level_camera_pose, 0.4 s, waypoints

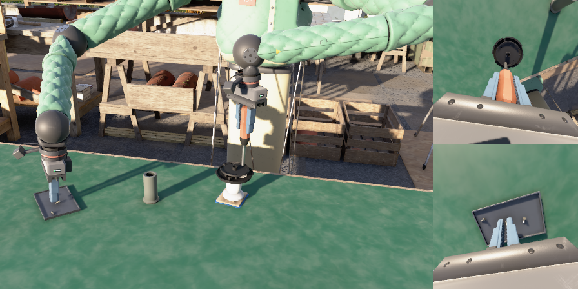R -441 639 1002, -10 99 -6, -48 0 87, 7. L 90 443 1074, 0 100 0, -64 0 77, 29. Base. Camera 668, 1 42 91, 100 -3 0
R390660500490599494452500587007 L523611518500600500436500577029 B500500500

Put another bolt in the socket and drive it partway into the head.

R390660500490599494452500587009 L523611518500600500437500578000 B500499500
